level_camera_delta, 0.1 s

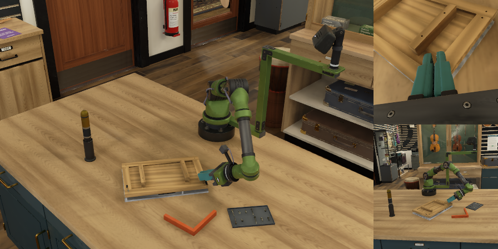R 63 995 1341, -72 48 50, 58 2 81, 6. Camera 1051, 0 50 87, 100 0 0

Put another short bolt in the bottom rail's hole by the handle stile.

R502502498510500516494
